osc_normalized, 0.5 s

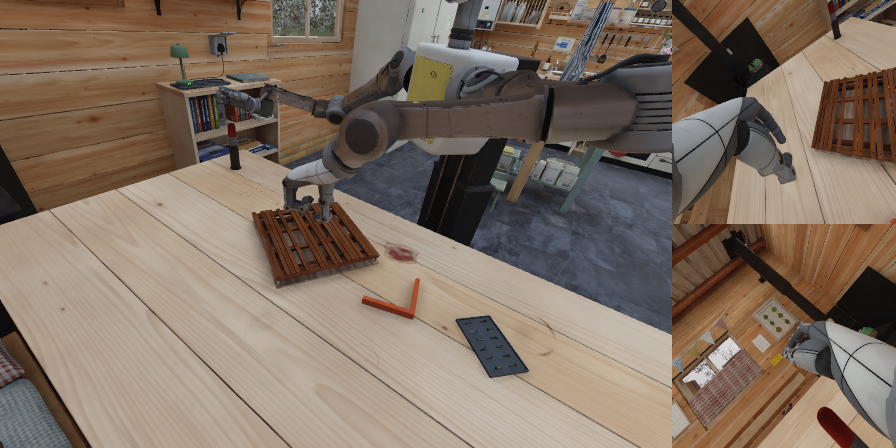R 703 -421 284, 15 98 12, 92 -18 35, 0, tips 26 85 119, 25 96 115, 5 90 120, -14 85 115. L 546 390 258, -1 0 -100, -77 64 1, 7, tips 17 -34 122, 18 -68 123, 7 -47 80, -11 -43 71. Base. Camera 647 894 605, -25 -78 -57, -97 24 9

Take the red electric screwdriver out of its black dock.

[0.044, 0.291, -0.041, 0.012, 0.008, -0.014, 0.99, 0.000, 0.019, -0.014, 0.000, 0.000, 0.000, 0.000, 0.000, 0.000, 0.000, 0.000, 0.000, 0.000, 0.000, 0.000, 0.000, 0.000, 0.000, 0.87, 0.000, 0.000, 0.000, 0.000, 0.000, 0.000, 0.000, 0.000, 0.000, 0.000, 0.000, 0.000, 0.000, 0.000, 0.000]
